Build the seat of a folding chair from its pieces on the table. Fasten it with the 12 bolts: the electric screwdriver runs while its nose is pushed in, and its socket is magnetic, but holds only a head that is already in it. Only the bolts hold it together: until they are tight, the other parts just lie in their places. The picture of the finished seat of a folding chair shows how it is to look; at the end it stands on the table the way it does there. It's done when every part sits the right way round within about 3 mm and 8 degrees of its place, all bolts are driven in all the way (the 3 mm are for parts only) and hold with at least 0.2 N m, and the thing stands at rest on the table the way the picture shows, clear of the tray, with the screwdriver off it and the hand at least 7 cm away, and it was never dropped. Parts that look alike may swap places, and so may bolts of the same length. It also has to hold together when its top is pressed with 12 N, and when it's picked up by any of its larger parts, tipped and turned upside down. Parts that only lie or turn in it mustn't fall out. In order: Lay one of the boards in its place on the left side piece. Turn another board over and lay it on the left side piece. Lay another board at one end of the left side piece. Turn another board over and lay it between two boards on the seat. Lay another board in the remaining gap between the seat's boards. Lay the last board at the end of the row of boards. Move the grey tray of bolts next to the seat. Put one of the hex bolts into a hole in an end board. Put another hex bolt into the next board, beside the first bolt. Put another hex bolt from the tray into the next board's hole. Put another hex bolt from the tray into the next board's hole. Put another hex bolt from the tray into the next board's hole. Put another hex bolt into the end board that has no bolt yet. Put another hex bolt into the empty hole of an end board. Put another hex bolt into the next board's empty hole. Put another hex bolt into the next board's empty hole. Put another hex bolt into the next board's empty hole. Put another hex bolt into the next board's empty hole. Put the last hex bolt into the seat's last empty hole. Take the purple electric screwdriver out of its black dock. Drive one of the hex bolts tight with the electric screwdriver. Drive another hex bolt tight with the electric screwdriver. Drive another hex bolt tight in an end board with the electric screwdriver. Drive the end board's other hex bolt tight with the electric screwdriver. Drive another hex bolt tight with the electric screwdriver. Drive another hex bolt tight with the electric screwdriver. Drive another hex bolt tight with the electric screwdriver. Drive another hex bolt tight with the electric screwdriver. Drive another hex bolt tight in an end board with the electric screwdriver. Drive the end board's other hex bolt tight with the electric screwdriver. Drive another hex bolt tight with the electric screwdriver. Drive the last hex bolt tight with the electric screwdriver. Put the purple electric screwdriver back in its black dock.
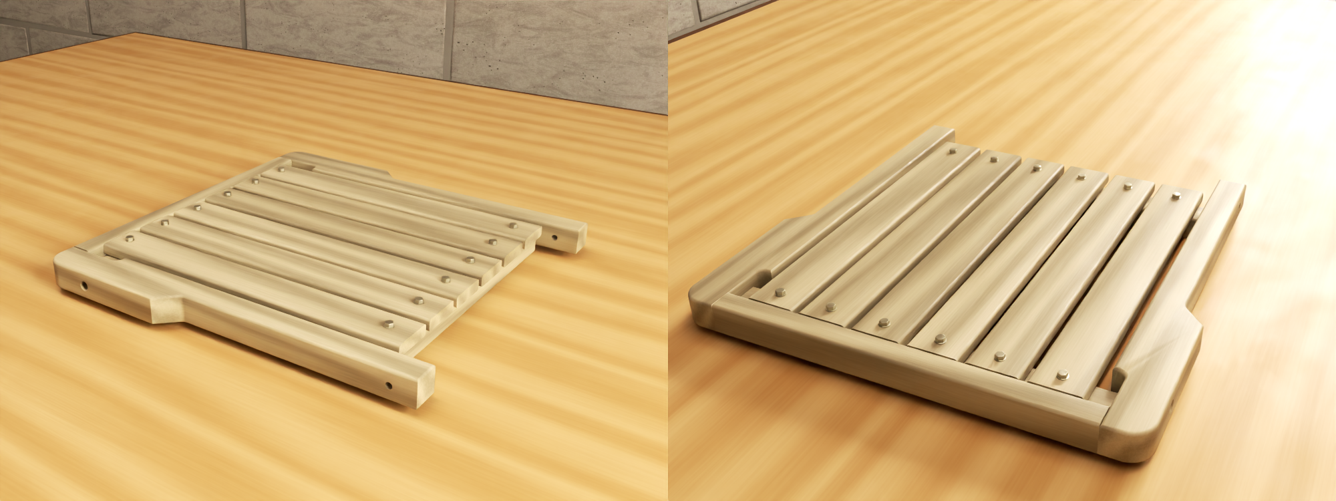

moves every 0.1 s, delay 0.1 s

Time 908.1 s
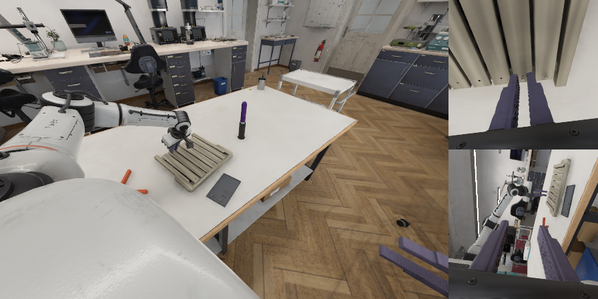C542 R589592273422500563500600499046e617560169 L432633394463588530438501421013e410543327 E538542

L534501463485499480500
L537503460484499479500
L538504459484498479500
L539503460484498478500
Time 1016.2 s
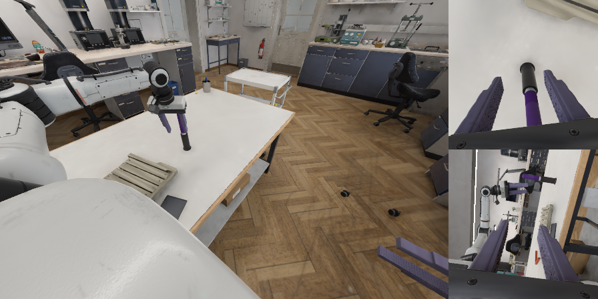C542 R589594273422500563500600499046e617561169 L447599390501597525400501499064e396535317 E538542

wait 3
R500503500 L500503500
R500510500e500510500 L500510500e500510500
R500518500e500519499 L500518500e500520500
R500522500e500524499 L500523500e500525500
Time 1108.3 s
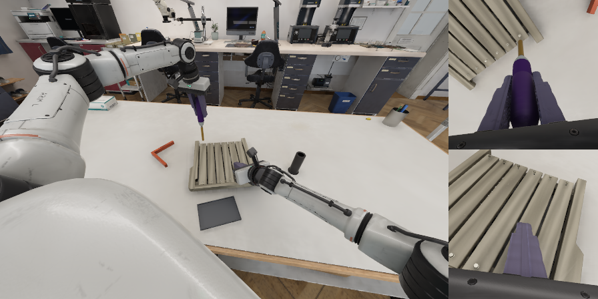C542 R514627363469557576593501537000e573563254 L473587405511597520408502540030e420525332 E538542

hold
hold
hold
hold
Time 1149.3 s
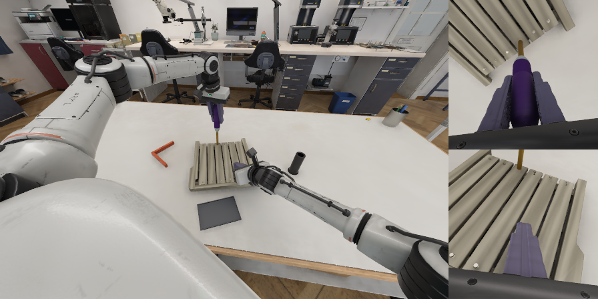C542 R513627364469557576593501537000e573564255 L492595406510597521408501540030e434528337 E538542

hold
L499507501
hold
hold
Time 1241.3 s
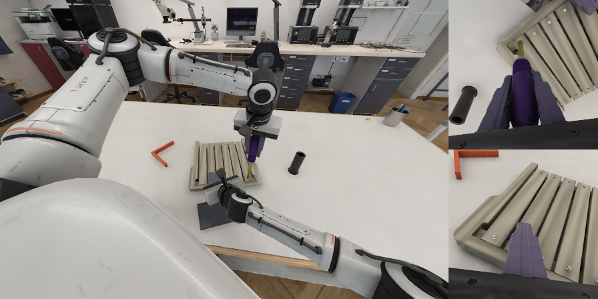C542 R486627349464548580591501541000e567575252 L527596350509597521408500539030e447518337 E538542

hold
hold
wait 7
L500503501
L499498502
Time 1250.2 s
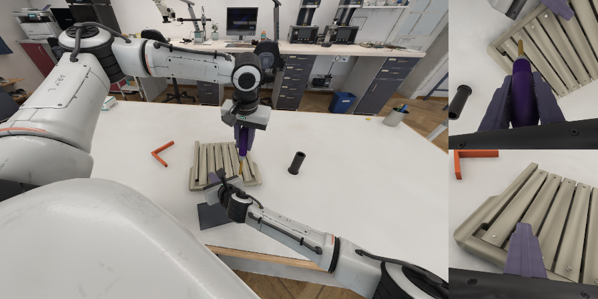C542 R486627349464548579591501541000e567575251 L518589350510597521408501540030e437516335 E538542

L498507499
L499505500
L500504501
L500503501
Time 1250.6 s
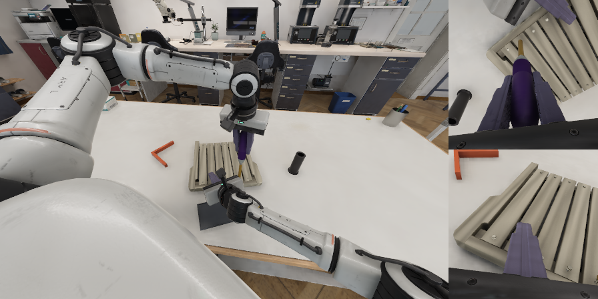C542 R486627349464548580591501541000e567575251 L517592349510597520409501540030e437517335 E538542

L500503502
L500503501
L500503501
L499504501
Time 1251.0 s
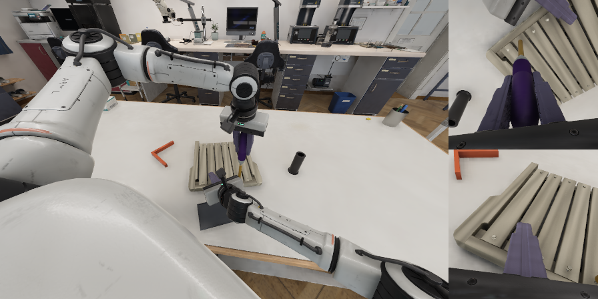C542 R486627349464548579591501541000e567575251 L517593349510597520409501540030e437518335 E538542

L499505501
L500506501
L500507501
L499508501
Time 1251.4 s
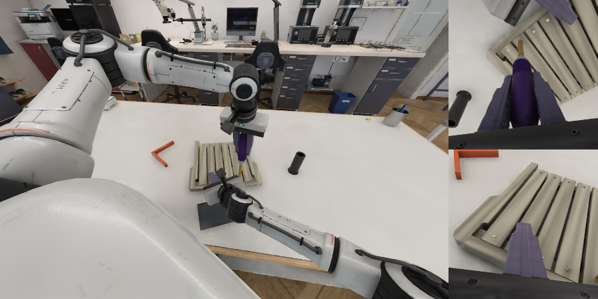C542 R486627349464548580591501541000e567575251 L517593349510597520409501540030e437518336 E538542

L499508501
L499507502
L500506501
L500507501
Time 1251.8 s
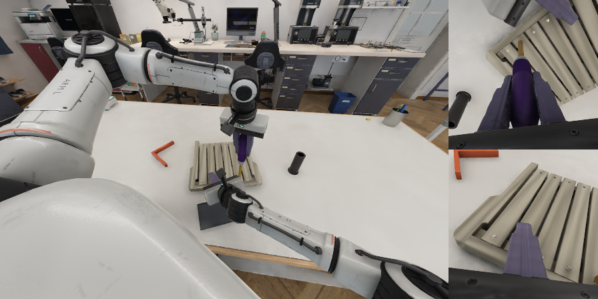C542 R486627349464548580591501541000e567575251 L517594349510597520409501540030e437519336 E538542

hold
hold
L499506501
hold
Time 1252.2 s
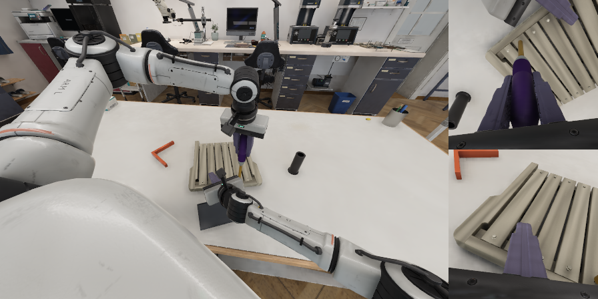C542 R486627349464548580591501541000e567575252 L517594349510597520409501540030e437519336 E538542

hold
hold
hold
L499507501
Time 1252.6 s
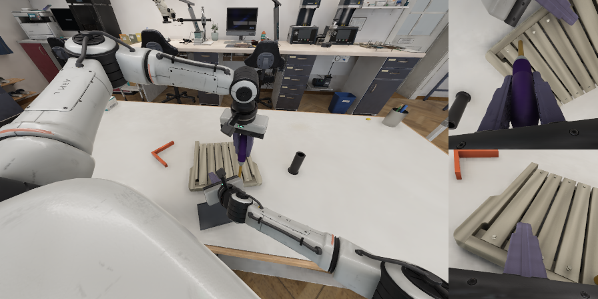C542 R486627349464548580591501541000e567575252 L517594349510597520409501540030e437519336 E538542

hold
hold
hold
hold
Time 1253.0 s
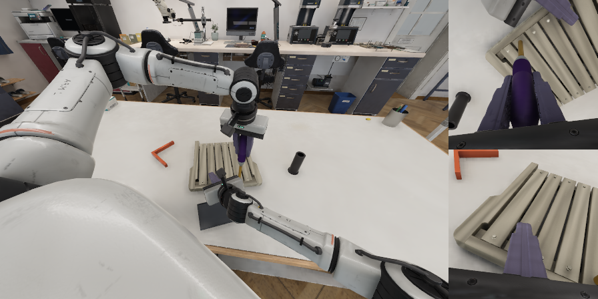C542 R486627349464548580591501541000e567575252 L517595349510597520409501540030e437519336 E538542

hold
hold
L499507501
hold
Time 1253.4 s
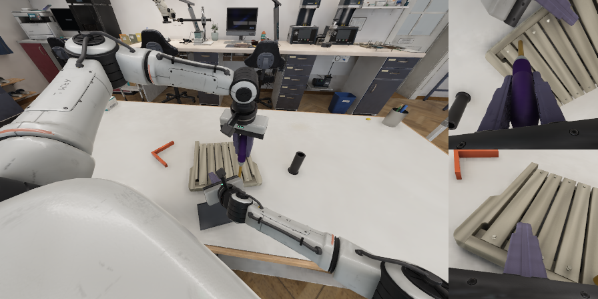C542 R486627349464548580591501541000e567575252 L517595349510597520409501540030e437519336 E538542

hold
hold
L500507502
hold
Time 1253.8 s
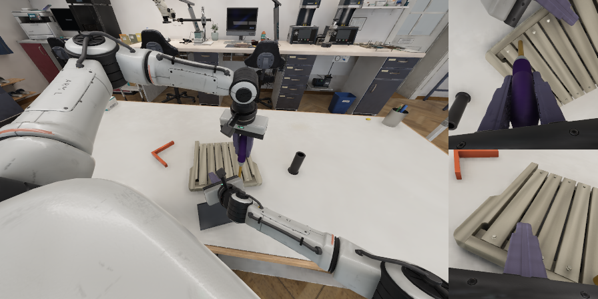C542 R486627349464548580591501541000e567575252 L517595349510597520409501540030e437519336 E538542

hold
hold
L499507501
hold
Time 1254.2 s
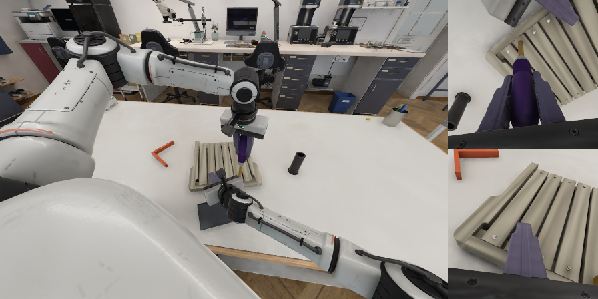C542 R486627349464548580591501541000e567575252 L517595349510597520409501540030e437519336 E538542

hold
hold
hold
hold
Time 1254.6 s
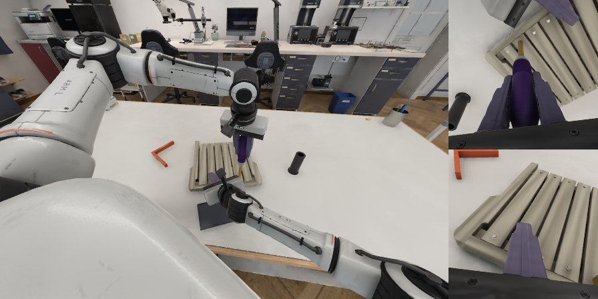C542 R486627349464548580591501541000e567575252 L517595349510597520409501540030e437519336 E538542

hold
hold
L499507501
hold
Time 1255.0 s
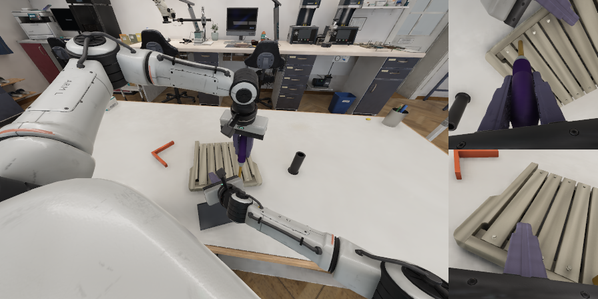C542 R486627349464548580591501541000e567575252 L517595349510597520409501540030e437519336 E538542

hold
hold
hold
hold
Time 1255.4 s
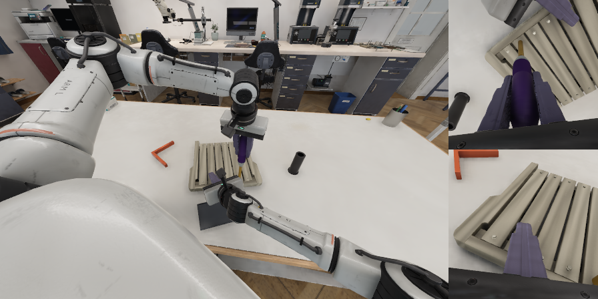C542 R486627349464548580591501541000e567575252 L517596349510597521408501539030e437519336 E538542

hold
hold
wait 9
L499503502
L499498502
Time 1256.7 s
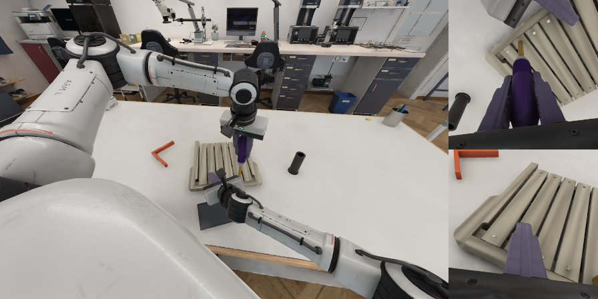C542 R486627349464548580591501541000e567575252 L517596349510597520409501540030e437519336 E538542

L499497502
L500497501
L500493501
L500490501e500493498
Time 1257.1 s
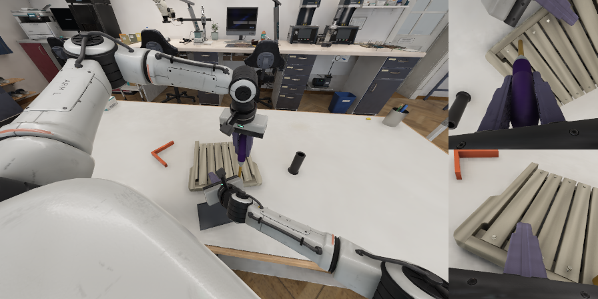C542 R486627349464549579591501541000e567575251 L517594349510597520409501540030e436519335 E538542

L497489501
L493487502
L488488503
L484494503
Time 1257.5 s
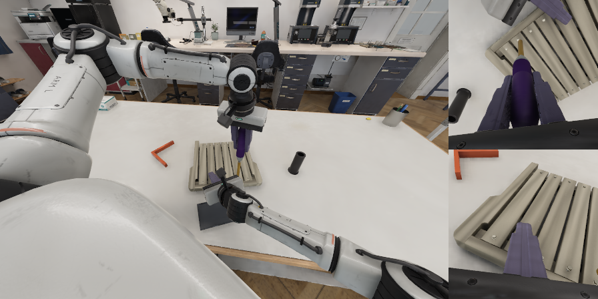C542 R486627349464549579591501541000e567575251 L515588349510597520409501540030e435516335 E538542

L485498503
L489499502
L493500502
L496500502
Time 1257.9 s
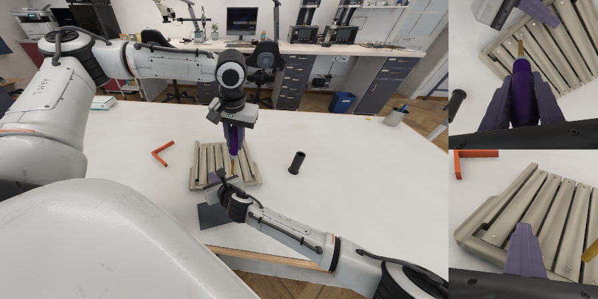C542 R486627349464549579591501541000e567575251 L509587350510597520409501540030e428517333 E538542

L498500501
L499500501
hold
hold
hold
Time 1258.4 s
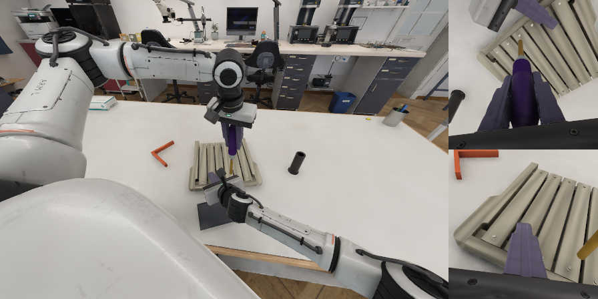C542 R486627349464548579591501541000e567575251 L508587350510597520409501540030e427518333 E538542

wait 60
L499504499
L498509497
L498510497
L499508498
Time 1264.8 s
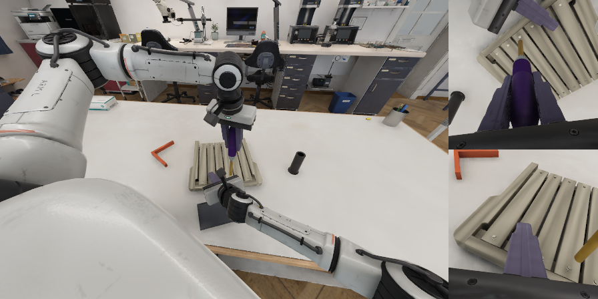C542 R486627349464548579591501541000e567575251 L508588349510597520409501540030e427518333 E538542

L499506500
L499505501
L500504501e501497500
L500503501
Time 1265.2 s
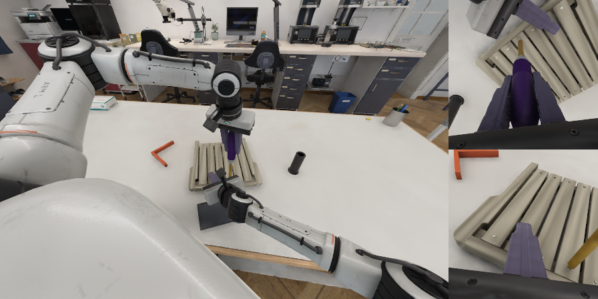C542 R486627349464548579591501541000e567575251 L507591348510597520409501540030e427519333 E538542

L500502501
L499503500
L500503501
L500503501
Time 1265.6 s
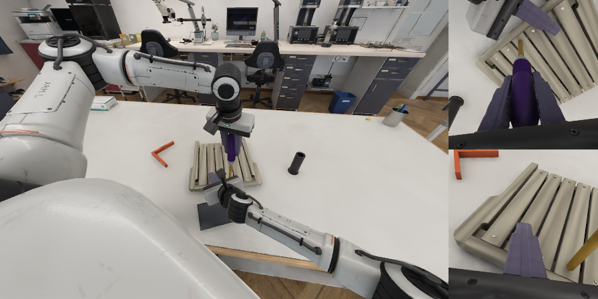C542 R486627349464548580591501541000e567575251 L507593348510597520409501540030e427519333 E538542

L500504501
L500505501
L500506501
L500507501
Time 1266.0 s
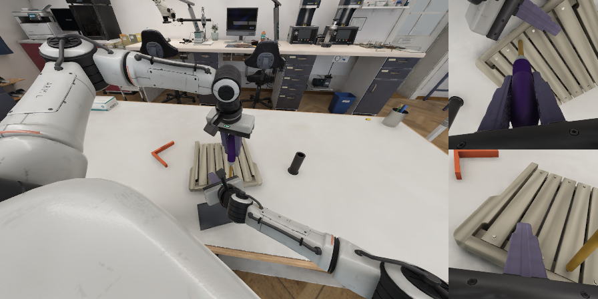C542 R486627349464548580591501541000e567575251 L508594348510597520409501540030e427520334 E538542

L499507501
L499507501
L499507501
hold
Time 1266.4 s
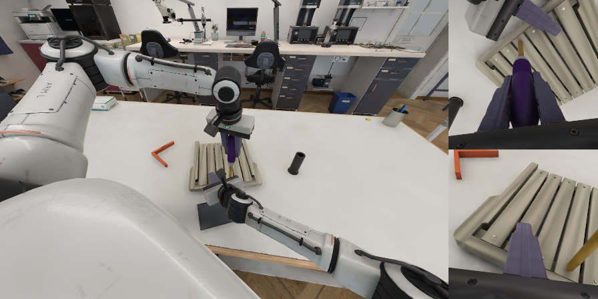C542 R486627349464548580591501541000e567575251 L508594348510597520409501540030e427520334 E538542

L500507501
hold
hold
hold
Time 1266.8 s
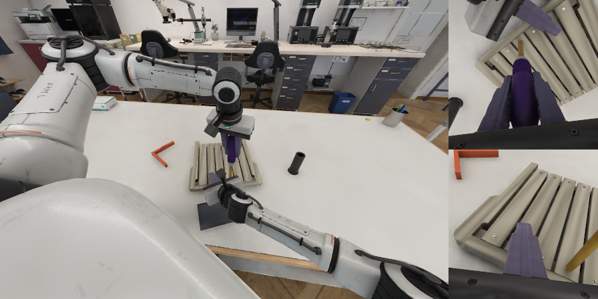C542 R486627349464548580591501541000e567575251 L508595348510597520408501540030e427520334 E538542

hold
L499507501
hold
hold
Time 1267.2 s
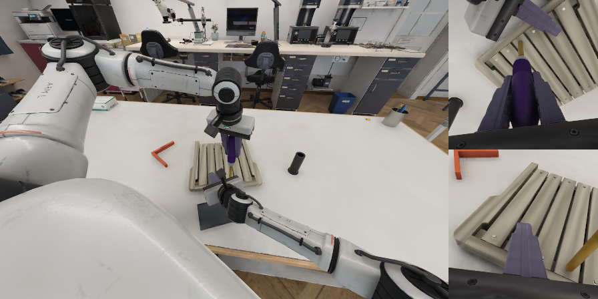C542 R486627349464548580591501541000e567575251 L508595348510597520409501540030e427520334 E538542

hold
hold
L500507501
hold
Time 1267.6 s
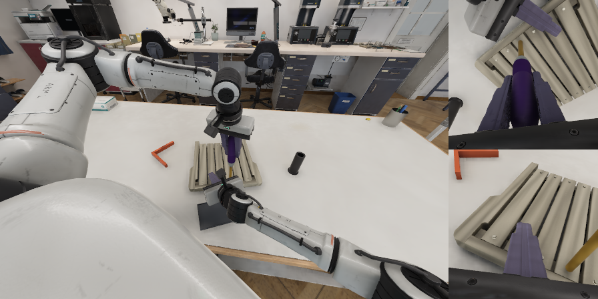C542 R486627349464548580591501541000e567575251 L508595348510597520409501540030e427520334 E538542

hold
L499507501
hold
hold
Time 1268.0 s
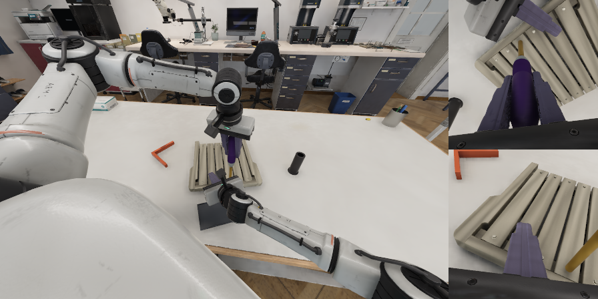C542 R486627349464548580591501541000e567575251 L508595348510597520409501540030e427520334 E538542

hold
L500507501
hold
hold
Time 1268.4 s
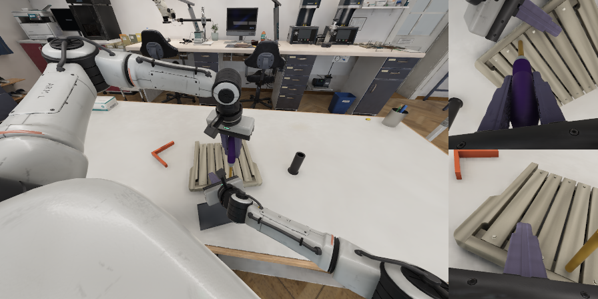C542 R486627349464548580591501541000e567575251 L508595348510597520409501540030e427520334 E538542

L499507501
hold
hold
hold
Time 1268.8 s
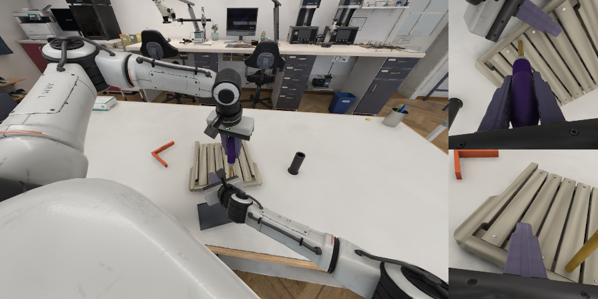C542 R486627349464548580591501541000e567575251 L508595348510597520409501540030e427520334 E538542

L500507501
hold
L500507502
hold
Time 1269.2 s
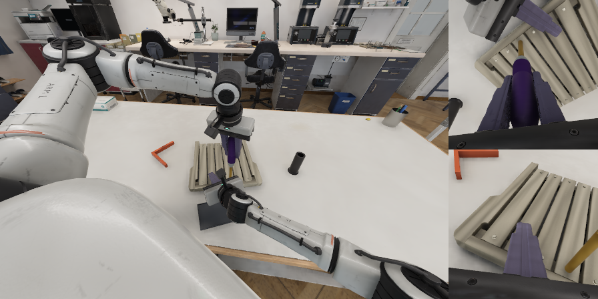C542 R486627349464548580591501541000e567575251 L508596348510597520408501540030e428520334 E538542

hold
L499507501
hold
hold
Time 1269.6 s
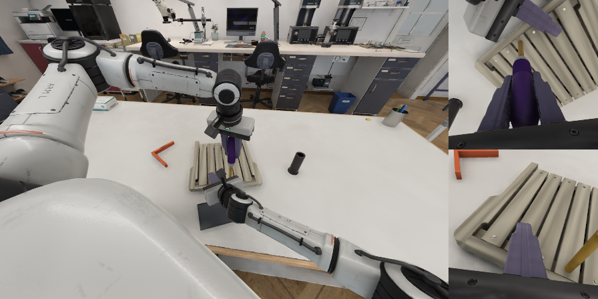C542 R486627349464548580591501541000e567575251 L508596348510597520409501540030e427520334 E538542

L500507502
hold
hold
L499507501
